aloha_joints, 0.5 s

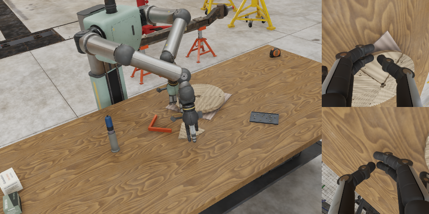R joints 95 13 -128 54 -59 7 7, 732 -228 835, 24 -17 -96, -60 75 -28, 1, tips 0 -9 143, 23 5 145, 0 10 146, -23 97 133. L joints 99 -6 -120 82 -73 26 134, 443 -3 847, -24 20 -95, -72 62 32, 5, tips 0 13 145, 23 -11 147, 0 -11 147, -23 -102 129. Torso joints 719. Base. Camera 1440 -1212 1801, -57 62 -53, 78 62 -11
[1.733, -0.102, -2.102, 1.434, -1.279, 0.461, 2.338, 0.04, 0.000, 0.013, 0.145, 0.023, -0.011, 0.147, 0.000, -0.011, 0.147, -0.023, -0.102, 0.129, 1.649, 0.219, -2.228, 0.945, -1.025, 0.117, 0.128, 0.01, 0.000, -0.009, 0.143, 0.023, 0.005, 0.145, 0.000, 0.010, 0.146, -0.023, 0.097, 0.133, 0.719, 0.000, 0.000, 0.000]

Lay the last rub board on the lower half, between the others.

[1.711, -0.137, -2.084, 1.374, -1.297, 0.485, 2.401, 0.05, 0.000, 0.013, 0.145, 0.023, -0.011, 0.146, 0.000, -0.011, 0.147, -0.023, -0.102, 0.130, 1.640, 0.211, -2.218, 0.863, -1.043, 0.159, -0.186, 0.05, 0.000, -0.013, 0.145, 0.023, 0.011, 0.147, 0.000, 0.011, 0.147, -0.023, 0.102, 0.129, 0.715, 0.000, 0.000, 0.000]
